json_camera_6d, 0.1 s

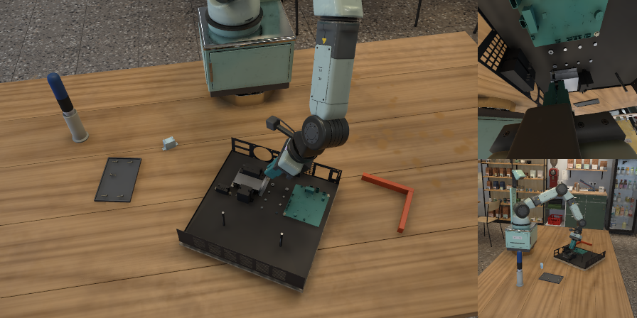R 84 30 1036, -42 39 82, -40 73 -55, 6. Camera 892, -2 -64 -76
{"arm": {"position": [0.084, 0.030, 1.036], "rotation": [0.815, 0.558, 0.154, -0.398, 0.733, -0.552], "gripper": 0.006}}

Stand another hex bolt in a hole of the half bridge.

{"arm": {"position": [0.083, 0.030, 1.038], "rotation": [0.815, 0.558, 0.154, -0.397, 0.733, -0.552], "gripper": 0.004}}
